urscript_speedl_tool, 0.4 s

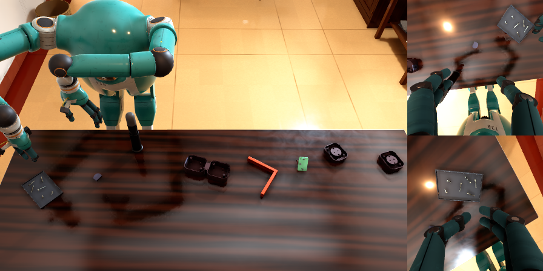R -632 1035 746, -3 100 5, -81 -5 58, 14, tips 0 -16 145, 12 15 146, -12 15 147. L -415 899 811, 3 100 -2, -98 3 21, 86, tips 0 50 150, 12 -53 151, -12 -53 151. Base. Camera 1935, 1 77 64, 100 -1 0

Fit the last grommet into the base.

speedl(in_tool([-0.047, 0.164, -0.014, 0.12, 0.04, 0.40]), a=5) # right
rq_move(227) # right
set_thumb([0.000, 0.000, 0.000]) # right
set_index([0.000, 0.000, 0.000]) # right
set_middle([0.000, 0.000, 0.000]) # right
speedl(in_tool([0.072, -0.018, 0.203, 0.04, 0.03, 0.36]), a=5) # left
rq_move(123) # left
set_thumb([0.000, -0.025, -0.009]) # left
set_index([0.000, 0.026, -0.006]) # left
set_middle([0.000, 0.026, -0.006]) # left
set_base([0.000, 0.000, 0.000])
